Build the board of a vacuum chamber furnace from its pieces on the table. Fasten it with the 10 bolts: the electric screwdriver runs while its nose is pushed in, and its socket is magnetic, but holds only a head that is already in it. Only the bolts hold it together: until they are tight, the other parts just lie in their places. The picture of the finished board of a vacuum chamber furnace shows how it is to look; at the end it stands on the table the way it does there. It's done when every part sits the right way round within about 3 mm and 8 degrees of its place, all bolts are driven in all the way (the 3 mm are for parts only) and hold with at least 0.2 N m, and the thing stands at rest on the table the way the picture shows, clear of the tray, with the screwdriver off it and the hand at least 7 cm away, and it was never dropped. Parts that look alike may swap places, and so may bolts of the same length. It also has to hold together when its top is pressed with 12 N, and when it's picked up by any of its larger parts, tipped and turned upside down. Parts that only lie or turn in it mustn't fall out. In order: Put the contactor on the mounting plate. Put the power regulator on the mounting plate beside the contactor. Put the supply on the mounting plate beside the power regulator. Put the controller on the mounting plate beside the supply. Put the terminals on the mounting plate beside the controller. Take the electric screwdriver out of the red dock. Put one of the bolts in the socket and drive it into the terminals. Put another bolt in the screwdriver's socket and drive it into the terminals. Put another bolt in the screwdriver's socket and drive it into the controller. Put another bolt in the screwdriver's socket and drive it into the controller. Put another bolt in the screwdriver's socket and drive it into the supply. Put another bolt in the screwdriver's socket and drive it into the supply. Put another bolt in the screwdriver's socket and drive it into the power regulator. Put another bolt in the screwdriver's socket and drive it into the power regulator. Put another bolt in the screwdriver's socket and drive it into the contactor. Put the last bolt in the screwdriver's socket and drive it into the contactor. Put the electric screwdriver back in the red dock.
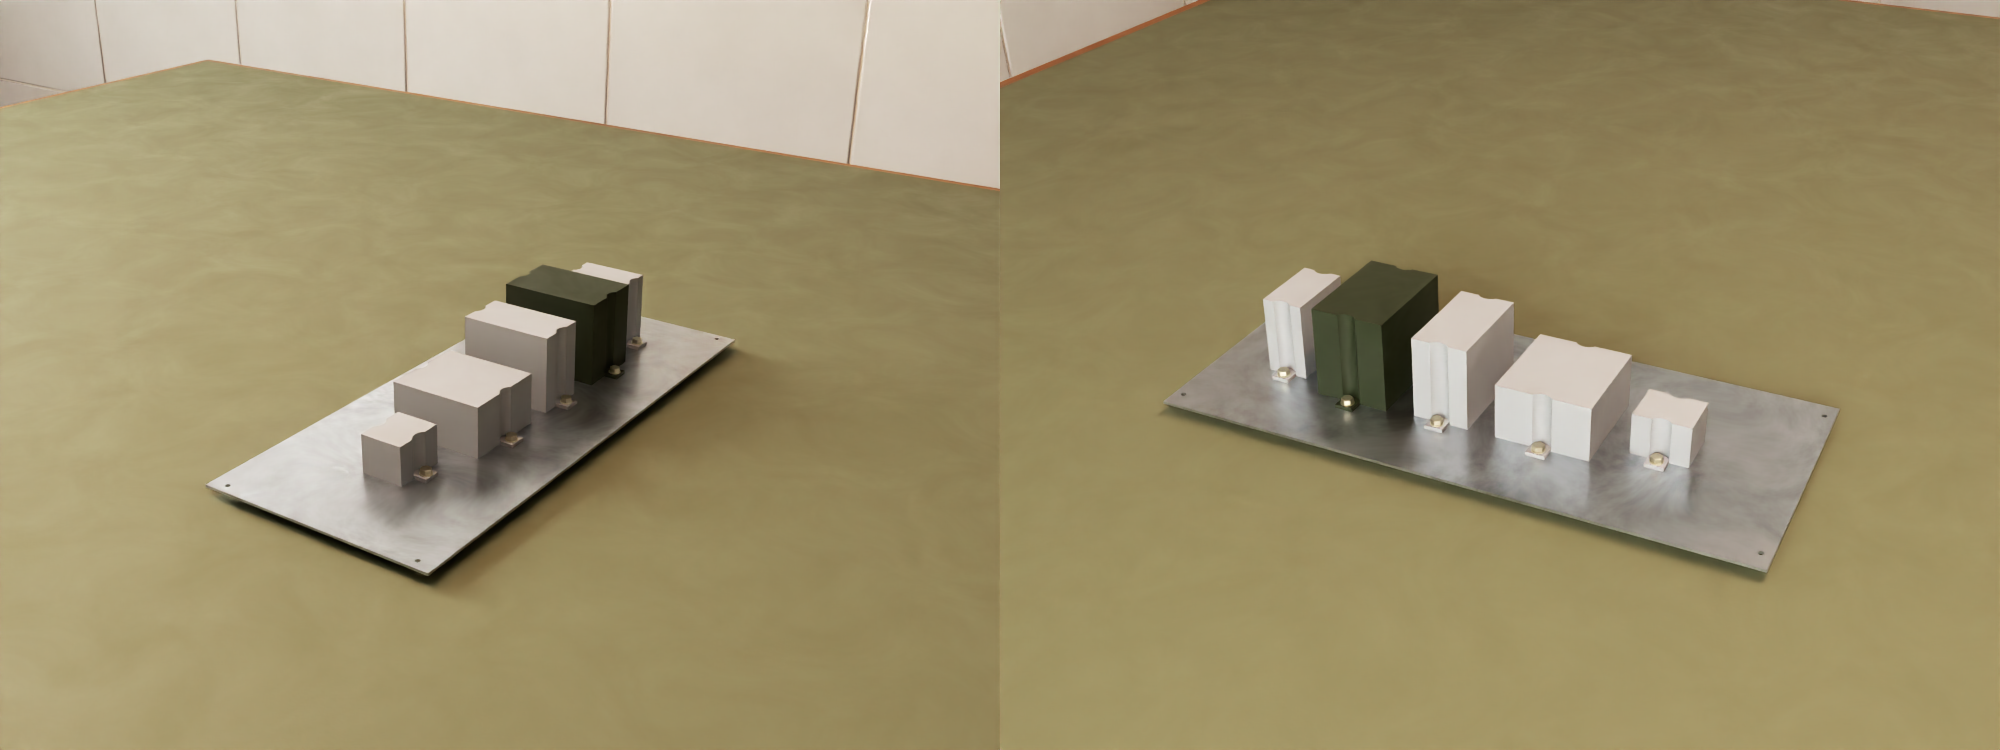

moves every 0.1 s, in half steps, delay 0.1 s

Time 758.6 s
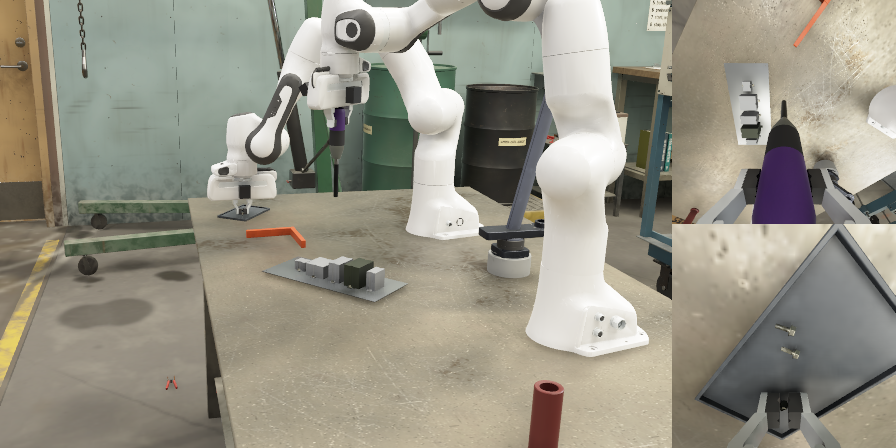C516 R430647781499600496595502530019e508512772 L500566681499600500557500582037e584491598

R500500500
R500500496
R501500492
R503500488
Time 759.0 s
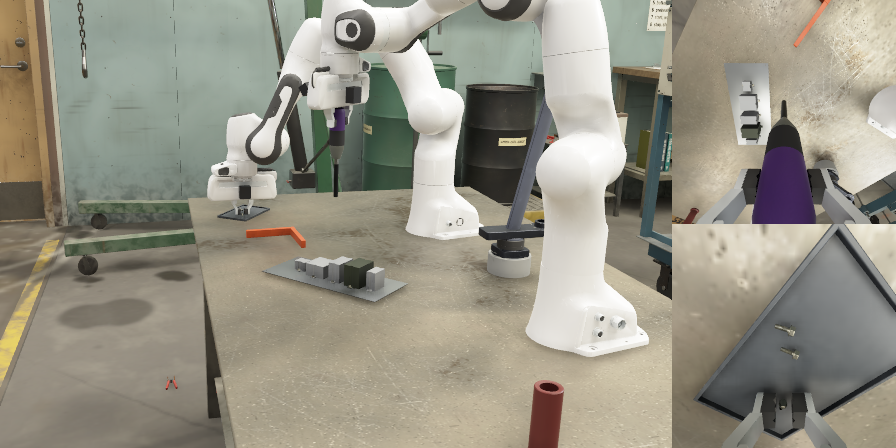C516 R430647781499600497595502530013e508512772 L500566681499600500557500582037e584491598

R505502486
R503500486
R503500488
R503500488
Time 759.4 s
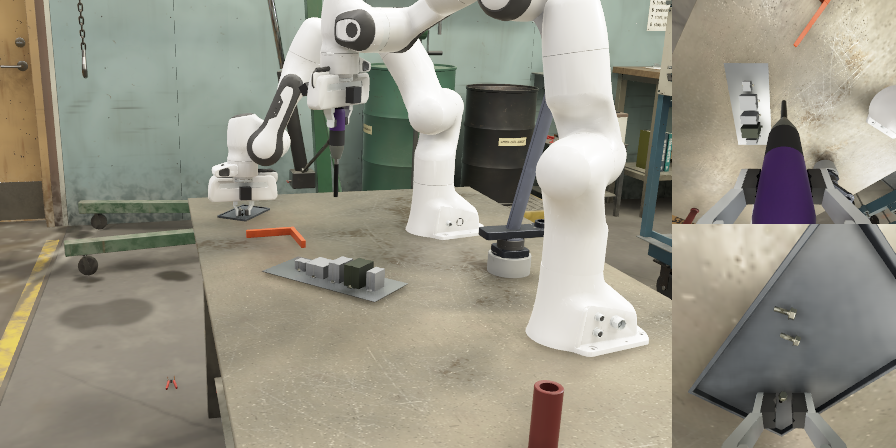C516 R431647778499600497595502531013e508511770 L500566681499600500557500582037e584491598

R501500492
R500500496
hold
hold
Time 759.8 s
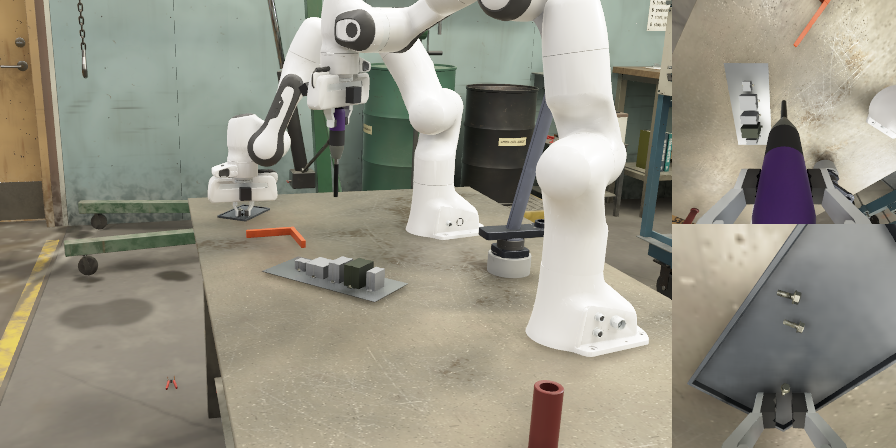C516 R431647776499600497595502530013e508511770 L500566681499600500557500582037e584491598

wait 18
R500500498500500500494
hold
hold
hold
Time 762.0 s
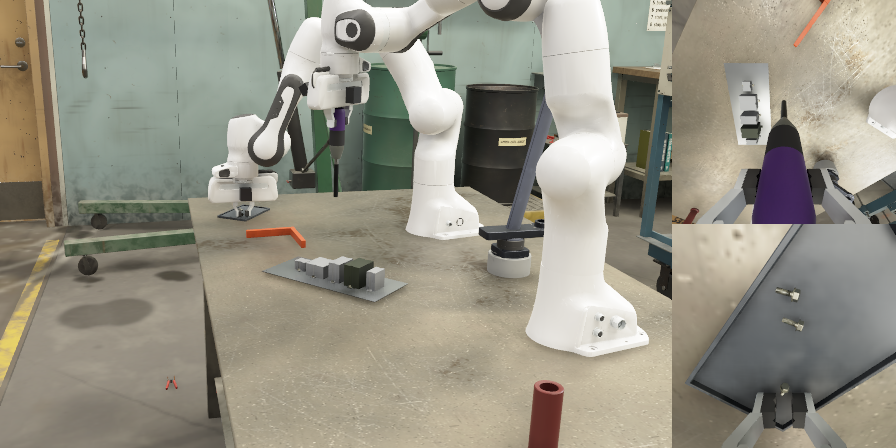C516 R431647776499600497595502530003e508511770 L500566681499600500557500582037e584491598

R500500502500500500497
hold
R500500500500500500504
hold
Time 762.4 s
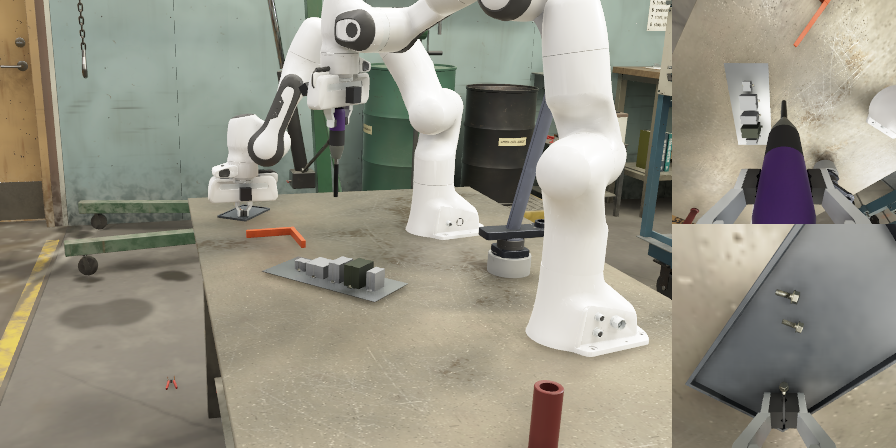C516 R431647776499600497595502530002e508511770 L500566681499600500557500582037e584491598

R500500500
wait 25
R500498500
R500490500
R500480498500502500500
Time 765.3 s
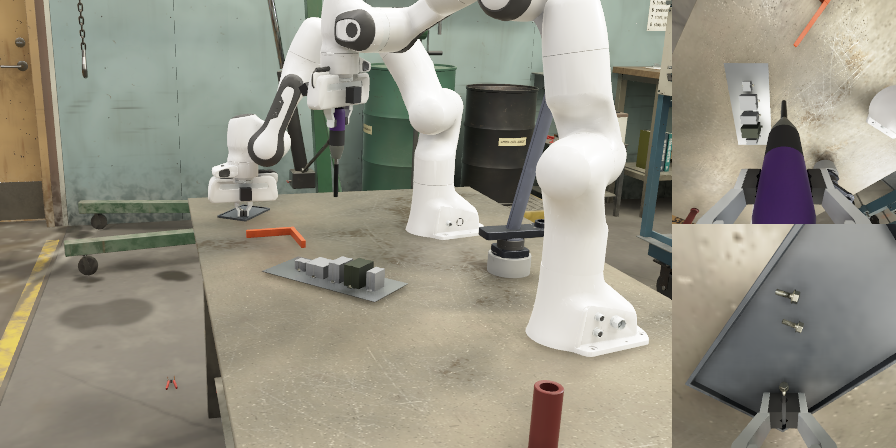C516 R431647776499600497595502531003e509511770 L500566681499600500557500582037e584491598

R505468492498510496500
R509458485497518490500
R516450475495530484500
R525452462492540477500
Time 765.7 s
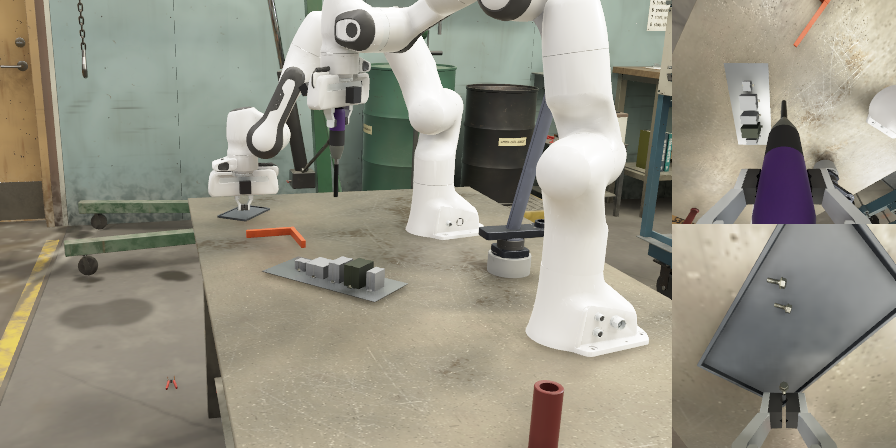C516 R433639774504600495598498521003e513505767 L500566681499600500557500582037e584491598

R532460450492546473500
R538466445494548469500
R541474439495548467500
R539480437495548467500
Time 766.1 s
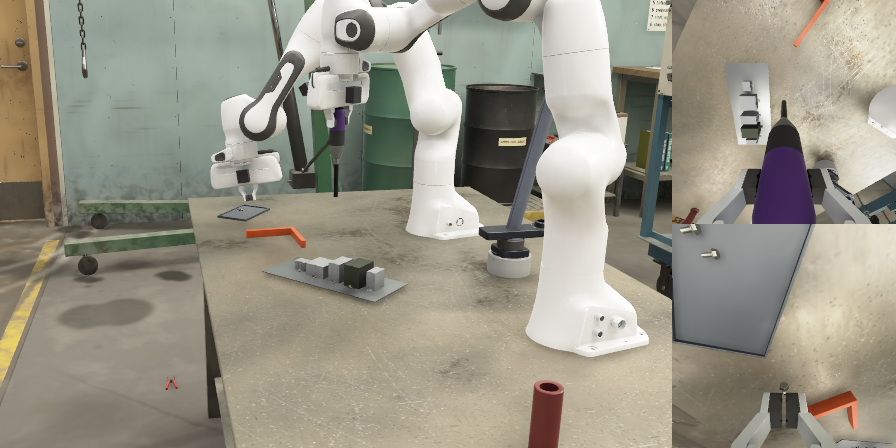C516 R441630762522596484595475482003e517501762 L500566681499600500557500582037e584491598

R541488435497548466500
R543490437499546466500
R545494435499546464500
R545498433499544462500
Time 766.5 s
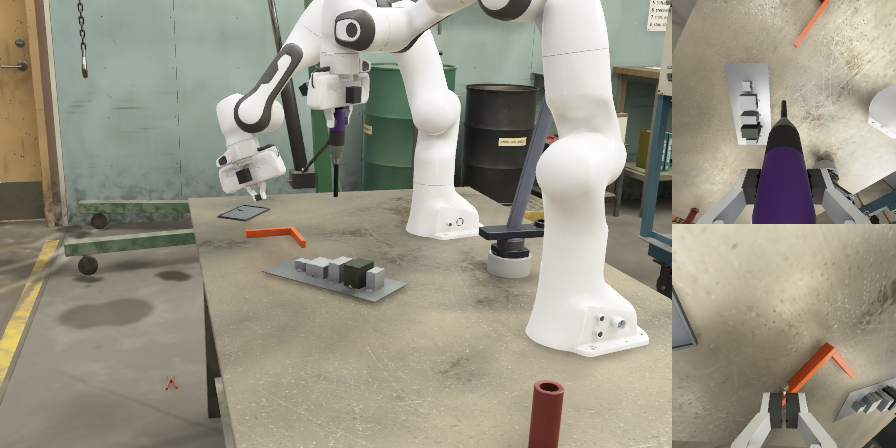C516 R450628748538588472574453451003e518500759 L500566681499600500557500582037e584491598

R546500431501542460500
R545500433501542460500
R545498433503542458500
R547498434503540456500
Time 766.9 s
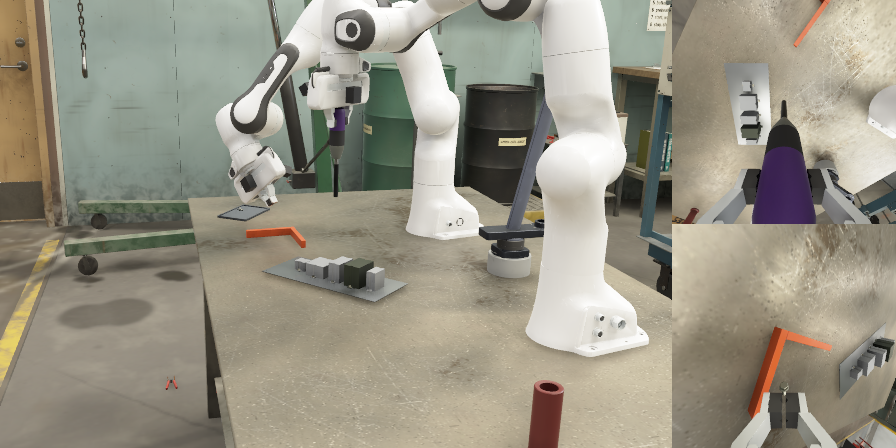C516 R459628735550577461543439433003e516501757 L500566681499600500557500582037e584491598

R547498434503538456500
R547496438506536454500
R547492438506534452500
R547490438506532452500
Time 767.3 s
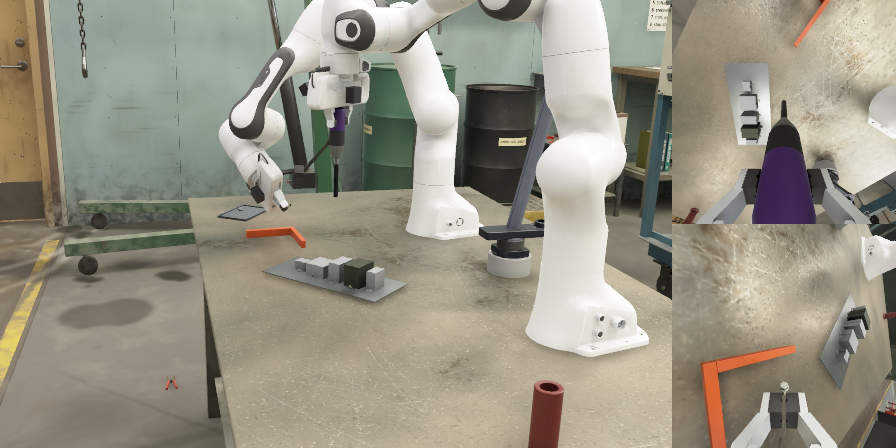C516 R469627721560561448500435424003e514503755 L500566681499600500557500582037e584491598

R547488438506530452500
R547484439508530450500
R549482440508528448500
R549482440506524448500
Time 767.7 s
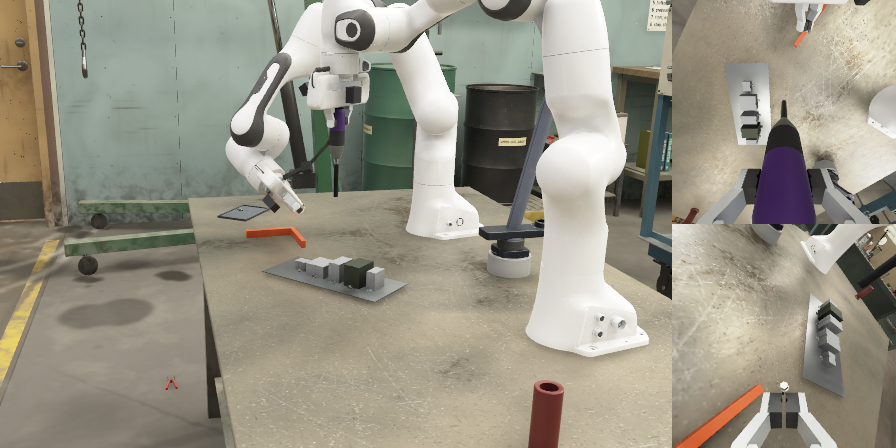C516 R480623706565539435456450426003e512504754 L500566681499600500557500582037e584491598

R549482440506522446500
R549482440506520444500
R549484442506518444500
R547486443506514448500
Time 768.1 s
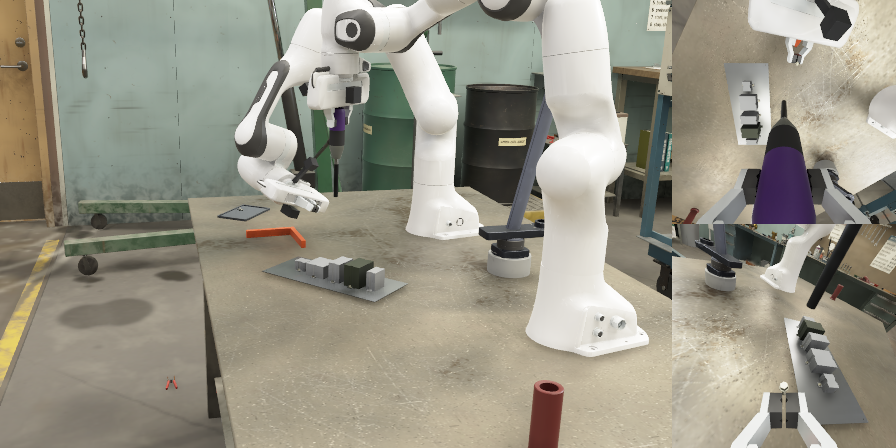C516 R490619694566518427432474431003e510506752 L500566681499600500557500582037e584491598

R544488447503512456500
R542492453503508466500
R529494466502504480500
R518498477501502490500
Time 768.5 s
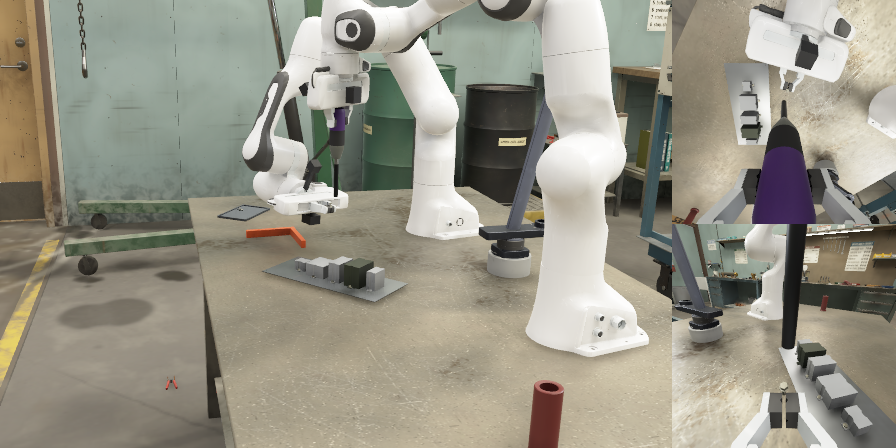C516 R499617683564501423423498436003e508508750 L500566681499600500557500582037e584491598

R509500491
R504500496
hold
hold
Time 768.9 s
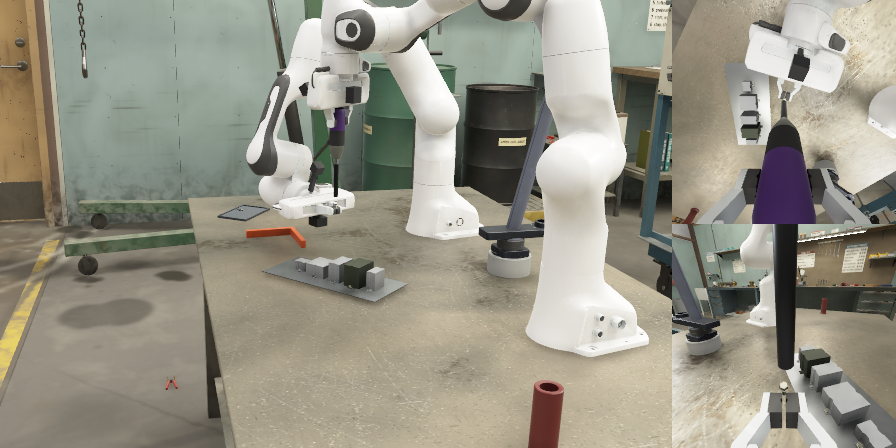C516 R500617681563500422422500437003e508508749 L500566681499600500557500582037e584491598

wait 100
L500500500
L500504500
L498510498
L498514496
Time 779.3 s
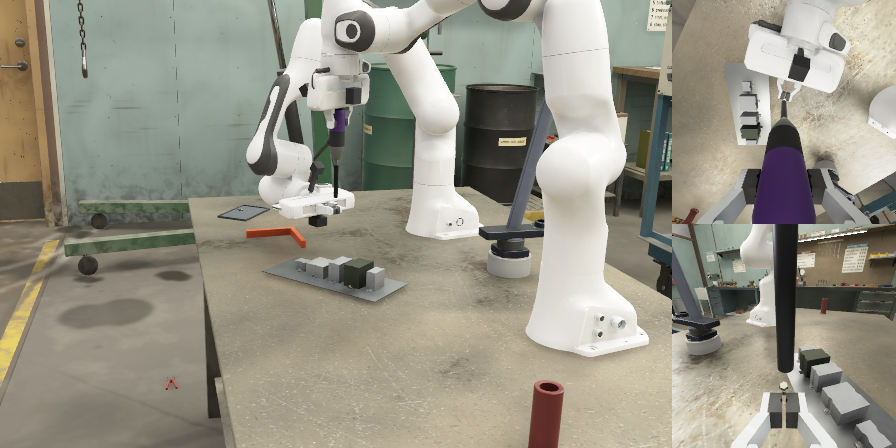C516 R500617681563500422422500437003e508508749 L500567681499600500557500582037e583491598

L498516494
L500514496
L500512498
L500510500
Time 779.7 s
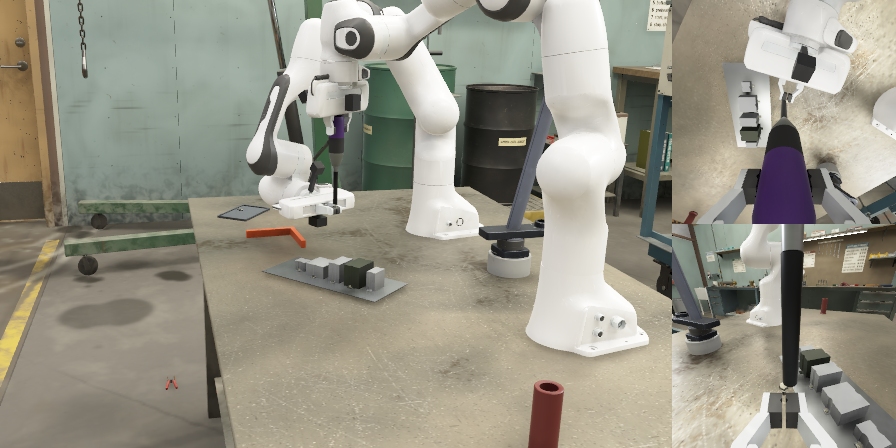C516 R500617681563500422422500437003e508508749 L500570680499600500557500582037e583491598

L500510500
R500498500 L500508500
R500498500
L502504498
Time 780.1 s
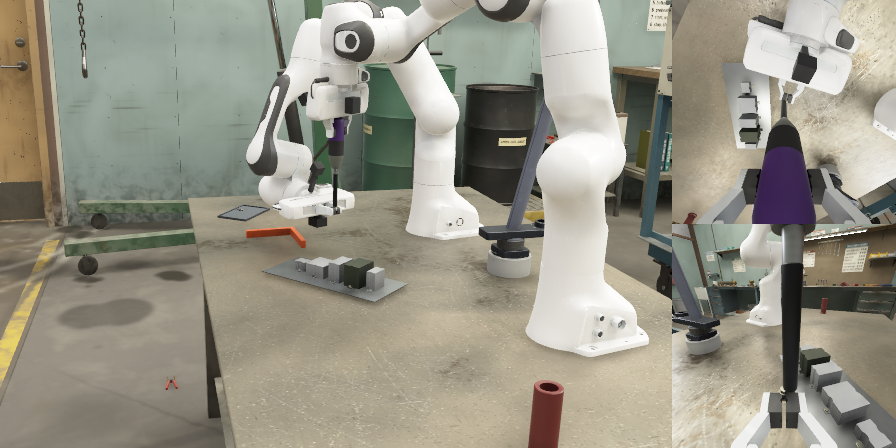C516 R500617681563500422422500437003e508508749 L500571680499600500557500582037e583491598

hold
L504504496
hold
L502498498
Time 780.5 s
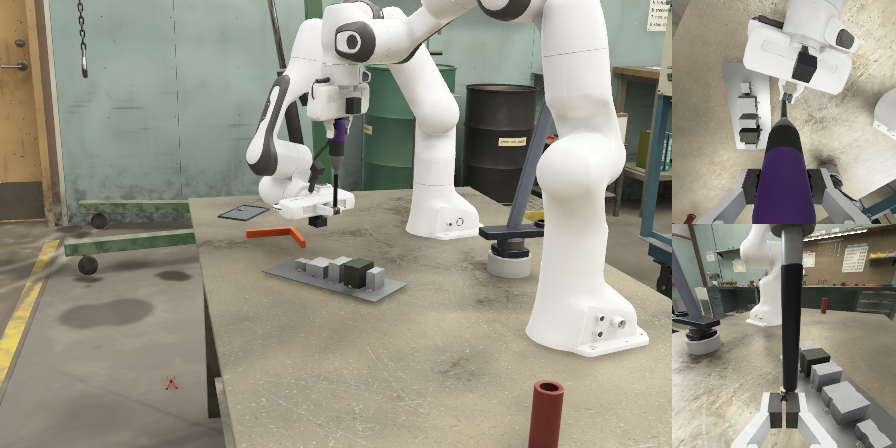C516 R500617681563500422422500437003e508508749 L500571680499600501557500582037e583491598

L502494500
L502488504
R500500500 L500482506
L500480506
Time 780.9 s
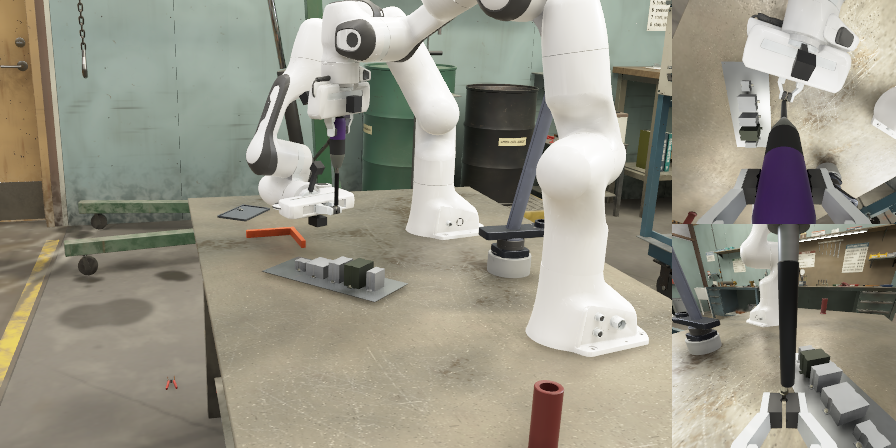C516 R500617681563500422422500437003e508508749 L500570680499600500557500582037e583491598

L500484504
R500500500
hold
L500498500
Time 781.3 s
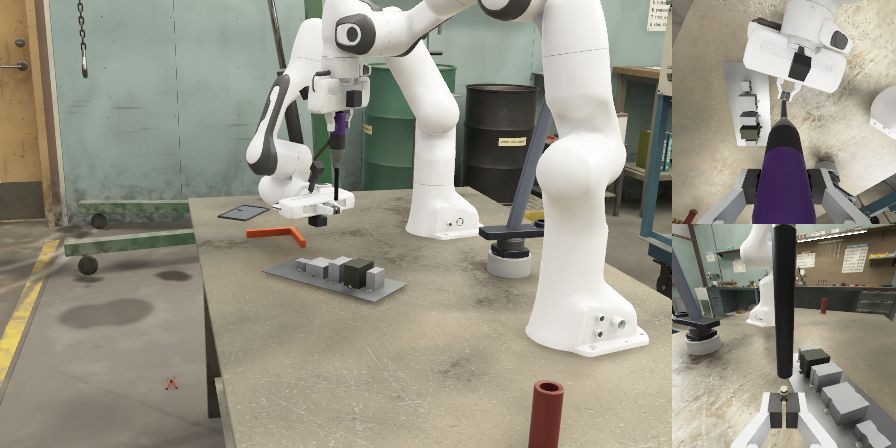C516 R500617681563500422422500437003e508508749 L500568681499600500557500582037e584491598

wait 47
L500504500
L500510502
L500514502
L500512500
L500510500
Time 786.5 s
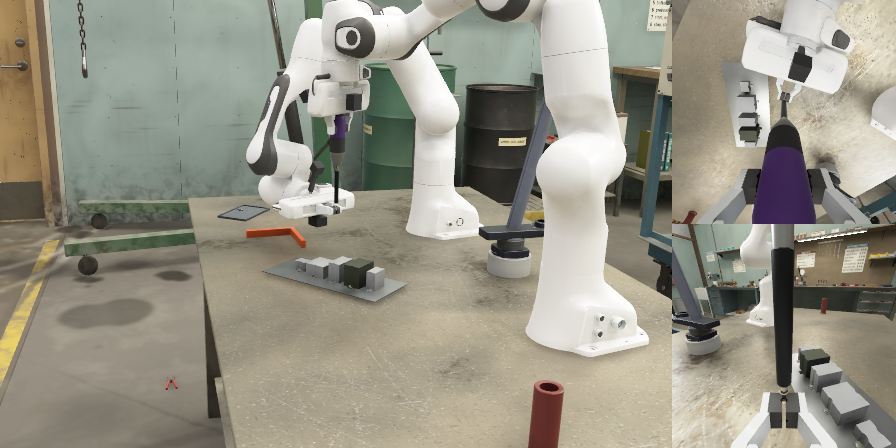C516 R500617681563500422422500437003e508508749 L500571681499600500557500582037e583491598

L500508500
L500510498
L500512498
L500510498
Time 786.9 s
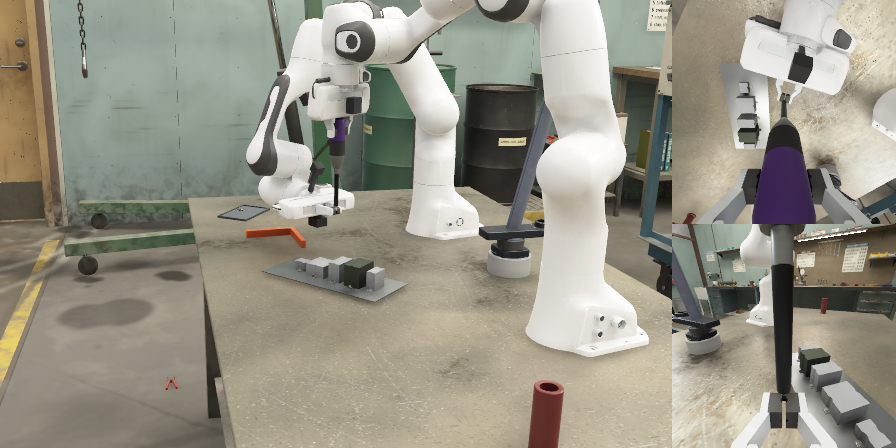C516 R500617681563500422422500437003e508508749 L500572681499600501557500582037e583491598

hold
hold
hold
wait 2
L500502500
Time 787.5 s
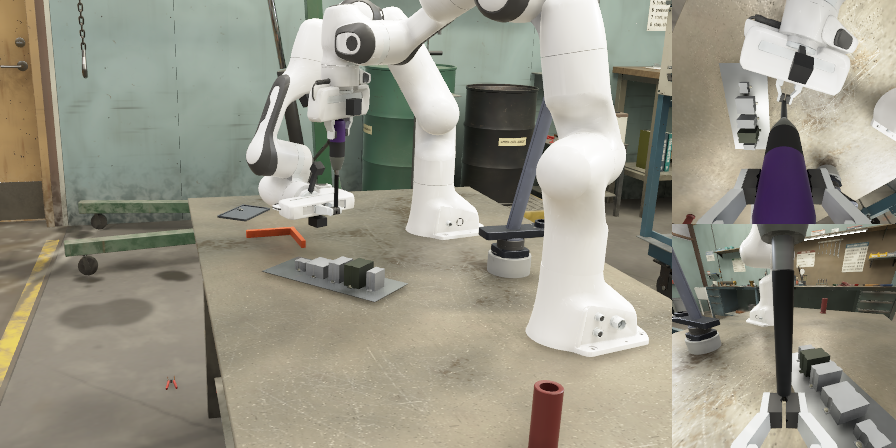C516 R500617681563500422422500437003e508508749 L500572681499600501557500582037e583491598

L500498500
hold
hold
L500502500
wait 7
